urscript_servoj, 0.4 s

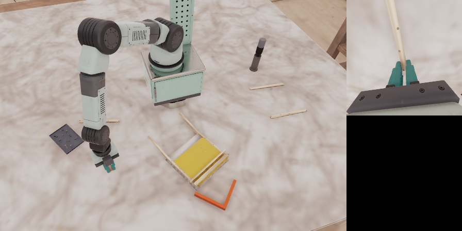R joints 55 56 12 100 -15 23 -49, 361 -382 56, 8 2 -100, -24 97 0, 14. Camera 902 -280 1010, -59 19 -78, 30 95 0
servoj([0.9587, 0.9822, 0.2082, 1.7369, -0.2557, 0.3987, -0.8582])
rq_move(218)

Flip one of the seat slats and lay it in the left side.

servoj([1.2891, 0.9168, 0.5017, 1.8631, -0.1969, 0.3089, -1.0524])
rq_move(225)
